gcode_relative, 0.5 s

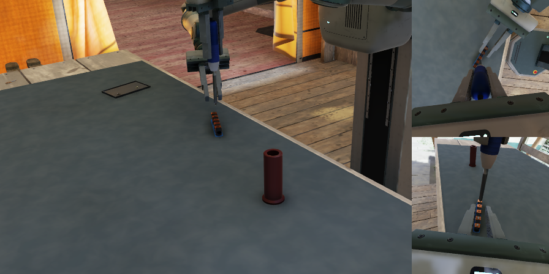R 594 -38 84, 36 78 -50, 91 -42 0, 26. L 610 4 224, 0 -1 -100, -97 -26 0, 33. Base. Camera 1254 1118 573, -43 -80 -42, -86 50 -6

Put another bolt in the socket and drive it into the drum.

T1 G91 G1 X-0.5 Y-4.4 Z-24.1 A-1.2 B0.7 C0.1 S25.6
T2 G91 G1 X-1.2 Y0.5 Z-29.4 A0.0 B0.0 C0.0 S22.8
